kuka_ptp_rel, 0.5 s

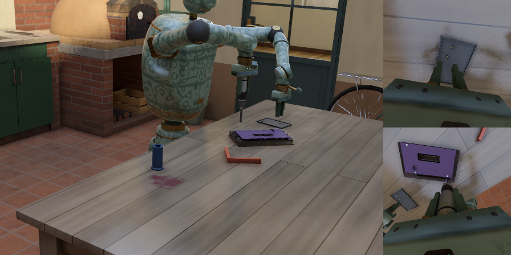R joints 122 29 -108 114 -103 91 -102, 430 -98 217, 1 0 -100, -42 -91 0, 31. L joints 110 40 -129 104 -108 67 33, 481 231 52, 0 0 -100, -15 -99 0, 24. Torso joints 272. Base. Camera 1324 -1947 692, -50 81 -30, 84 54 5

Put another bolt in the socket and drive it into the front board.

R: PTP_REL {A1 0.00, A2 0.05, A3 -0.01, A4 0.10, A5 -0.03, A6 -0.02, A7 0.06}
R: GRIP(21.3)
L: PTP_REL {A1 -0.94, A2 -0.09, A3 -0.03, A4 -0.50, A5 -0.39, A6 -0.58, A7 0.67}
L: GRIP(9.6)
